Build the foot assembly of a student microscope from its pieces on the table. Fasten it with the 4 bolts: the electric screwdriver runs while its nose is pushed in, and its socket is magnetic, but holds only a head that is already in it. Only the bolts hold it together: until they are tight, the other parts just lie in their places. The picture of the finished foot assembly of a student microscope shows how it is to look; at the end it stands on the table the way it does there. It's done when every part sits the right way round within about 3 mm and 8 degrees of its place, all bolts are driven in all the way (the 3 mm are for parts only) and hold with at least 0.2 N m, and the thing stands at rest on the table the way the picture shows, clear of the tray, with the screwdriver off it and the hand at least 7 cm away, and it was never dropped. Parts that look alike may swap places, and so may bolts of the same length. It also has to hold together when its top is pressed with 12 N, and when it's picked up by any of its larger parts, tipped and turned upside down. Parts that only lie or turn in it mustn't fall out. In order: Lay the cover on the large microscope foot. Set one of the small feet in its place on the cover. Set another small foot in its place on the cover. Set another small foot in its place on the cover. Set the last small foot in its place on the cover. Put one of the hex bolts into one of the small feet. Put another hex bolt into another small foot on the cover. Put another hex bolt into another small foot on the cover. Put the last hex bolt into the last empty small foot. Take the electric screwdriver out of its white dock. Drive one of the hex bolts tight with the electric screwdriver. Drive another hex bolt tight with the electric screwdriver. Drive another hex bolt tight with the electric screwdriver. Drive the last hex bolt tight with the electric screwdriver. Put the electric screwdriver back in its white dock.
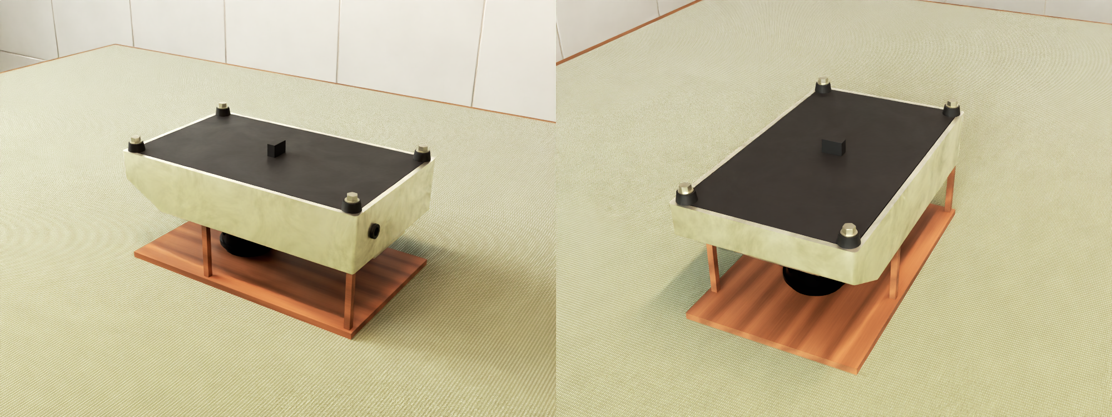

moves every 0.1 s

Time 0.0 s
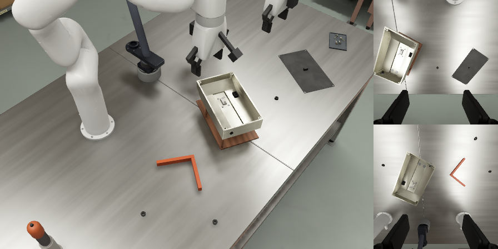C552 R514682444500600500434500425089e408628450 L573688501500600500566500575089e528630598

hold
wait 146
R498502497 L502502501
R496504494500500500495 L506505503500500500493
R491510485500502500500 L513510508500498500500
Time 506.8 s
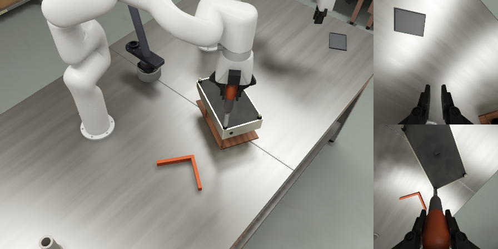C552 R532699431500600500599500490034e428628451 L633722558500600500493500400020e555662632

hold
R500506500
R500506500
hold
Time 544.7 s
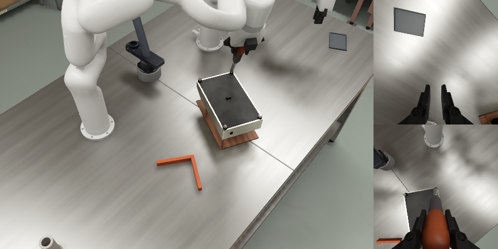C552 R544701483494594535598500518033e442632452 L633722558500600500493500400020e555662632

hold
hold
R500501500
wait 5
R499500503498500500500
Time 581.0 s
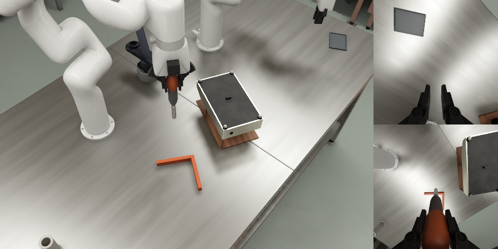C552 R487692431500600501599499516033e388635469 L633722558500600500493500400020e556662632

R472501452500511501500
R471501453499511501500
R471501453499510500500
R470503454499510500500
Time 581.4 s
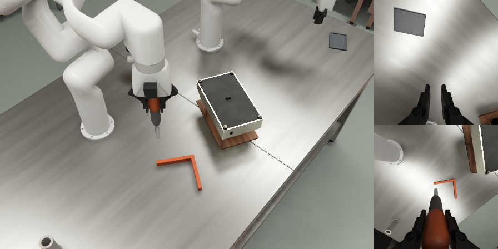C552 R475693411500600501600500500033e388636472 L633722558500600500493500400020e556662632

R469503454500511500500e503499500
R468502454500511500500
R466501454500511500500
R464501456499510500500
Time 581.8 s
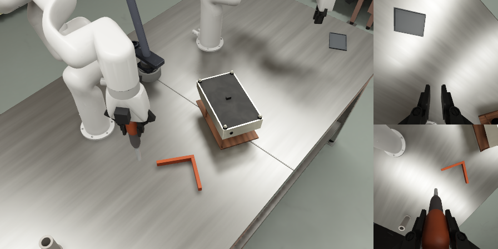C552 R461695392500600501599500484033e390634472 L633722558500600500493500400020e556662632

R464502458499510500500
R465503458499511500500
R466503458500511501500
R464502458500510501500
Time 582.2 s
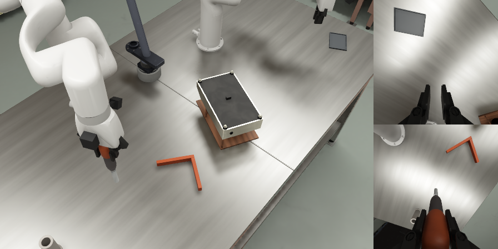C552 R446696374500600501595500469033e395632469 L633722558500600500493500400020e556662632

R462503458500510500500
R460503458499511500500
R460504460499511500500
R461504463499510500500
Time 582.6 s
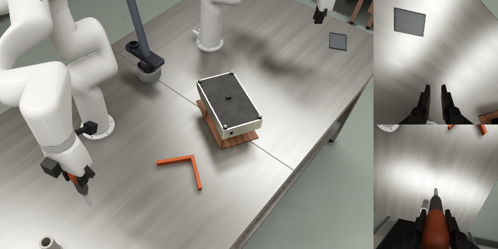C552 R429698357500600501589500455033e402629461 L633722558500600500493500400020e556662632

R460506465500509500500
R459506464500508500500
R456508464500507500500
R459511468499505500500
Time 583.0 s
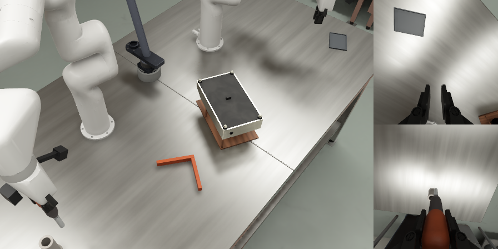C552 R411701342501600501584500445033e410628449 L633722558500600500493500400020e556662632

R464518473499503501500
R477529484499502500500
R489536493
R497535500
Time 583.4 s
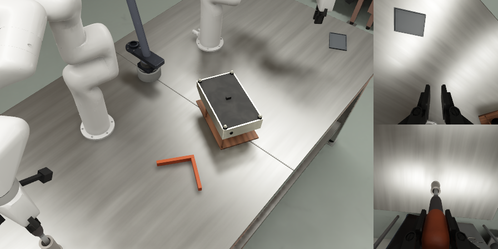C552 R402714336501600501582500443033e415629440 L633722558500600500493500400020e556662632

R501526501
R501516501
R501509500
R501502499500500500500
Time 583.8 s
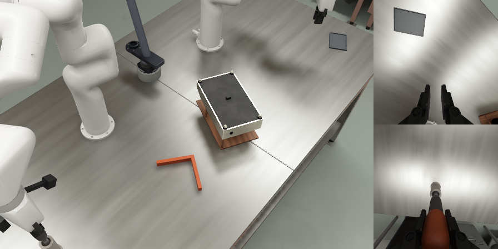C552 R402720336501600500582499443033e416629438 L633722558500600500493500400020e556662632

hold
hold
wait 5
R500501500
R500503500
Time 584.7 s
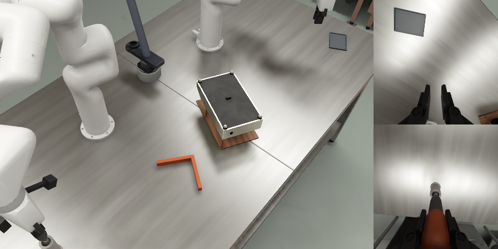C552 R403721336501600500582499443033e416629437 L633722558500600500493500400020e556662632

R500505500
R500505500
R500505501
R500505501
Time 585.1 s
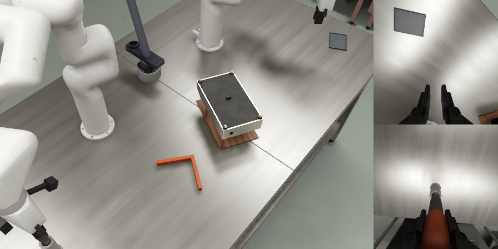C552 R403723336501600501582500443033e417629437 L633722558500600500493500400020e556662632

R500504500
R499504499
R499505499
R499505500
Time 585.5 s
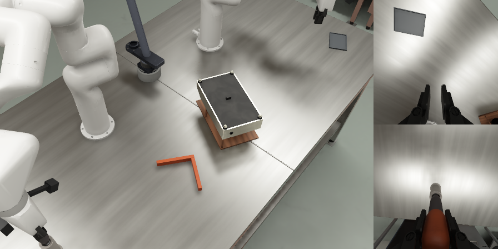C552 R402725336501600500582500443033e417630436 L633722558500600500493500400020e556662632

R500505501
R500504500
R500505500
R500505500
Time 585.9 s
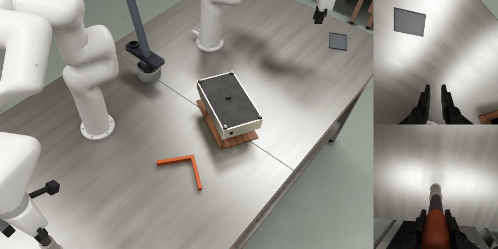C552 R402728336501600500582500443033e418630435 L633722558500600500493500400020e556662632

R500505500
R501505500
R501504501
R501503501
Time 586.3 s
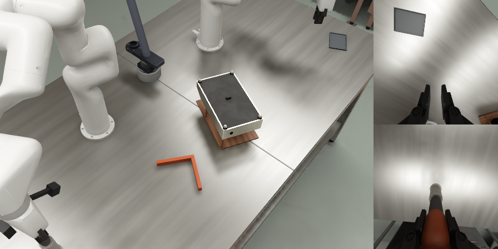C552 R402729336500600500582500443033e418630434 L633722558500600500493500400020e556662632

R500499501500500500500
hold
hold
hold
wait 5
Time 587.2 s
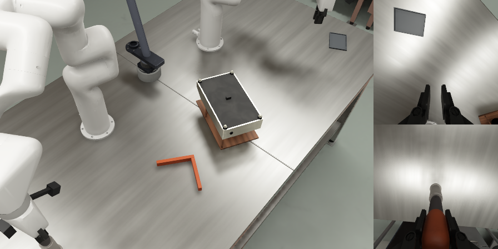C552 R402729336500600499582499443033e418630435 L633722558500600500493500400020e556662632

R500500500501500500518
hold
hold
R500500501
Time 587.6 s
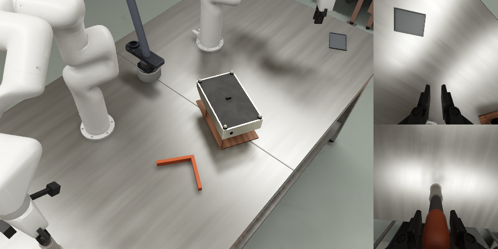C552 R402729336500600500582500443052e418630434 L633722558500600500493500400020e556662632

hold
hold
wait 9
R500497500
R500491500
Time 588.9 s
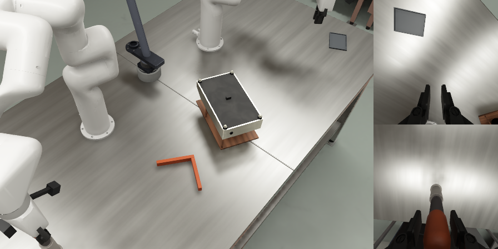C552 R402728336500600500582500443052e418630435 L633722558500600500493500400020e556662632

R500481499
R500471499
R500464500
R500459499
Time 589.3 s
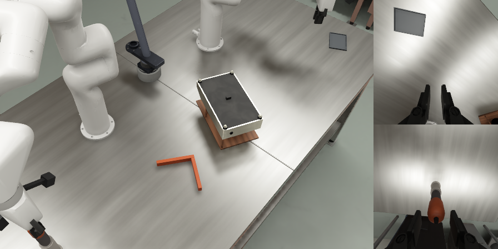C552 R402716336500600500582499443052e415629439 L633722558500600500493500400020e556662632

R500464500
R501472500
R500485501
R501494500
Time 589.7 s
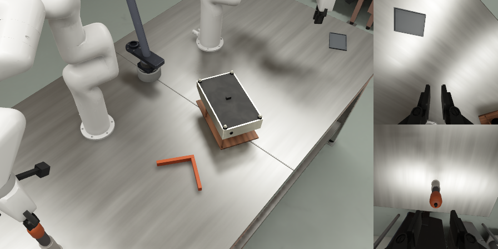C552 R402706336500600500582500443052e414628441 L633722558500600500493500400020e556662632

hold
hold
hold
hold
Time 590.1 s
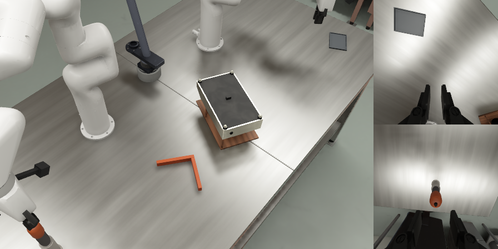C552 R402706336500600500582500443052e414628441 L633722558500600500493500400020e556662632

hold
hold
hold
hold
